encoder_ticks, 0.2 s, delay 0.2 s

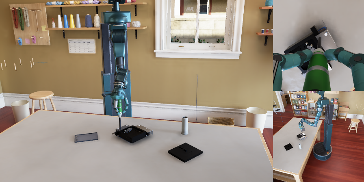R joints 9 11 115 -16 -88 -159, 472 -93 931, 3 0 -100, -82 57 -2, 24, tips 0 -21 151, 18 10 151, -18 10 151. Torso joints 726. Base. Camera 1959 -369 1548, -92 24 -30, 26 96 -3
2153,2176,3357,1867,1050,238,24,0,-21,151,18,10,151,-18,10,151,726,0,0,2048

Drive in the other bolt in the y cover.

2151,2170,3347,1866,1063,244,10,0,2,139,-10,-7,132,10,-7,132,726,0,0,2048
